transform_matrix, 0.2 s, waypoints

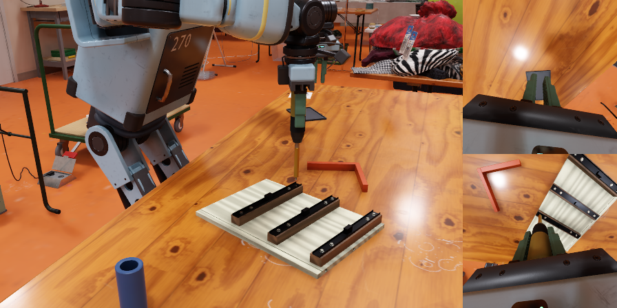R 484 -218 186, 2 0 -100, 37 -93 0, 32. L 396 319 156, 0 0 -100, -93 -36 0, 14. Base. Camera 731 -1110 471, -38 85 -37, 91 41 -2
right matrix: 0.928 0.372 0.015 0.484 0.372 -0.928 0.004 -0.218 0.016 0.002 -1.000 0.186; gripper: 0.032
left matrix: 0.357 -0.934 0.000 0.396 -0.934 -0.357 -0.004 0.319 0.003 0.001 -1.000 0.156; gripper: 0.014
base: 0.000 0.000 0.000

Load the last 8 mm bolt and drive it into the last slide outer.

right matrix: 0.928 0.372 0.015 0.484 0.372 -0.928 0.004 -0.218 0.015 0.002 -1.000 0.178; gripper: 0.000
left matrix: 0.355 -0.935 0.001 0.396 -0.935 -0.355 -0.005 0.319 0.005 0.000 -1.000 0.156
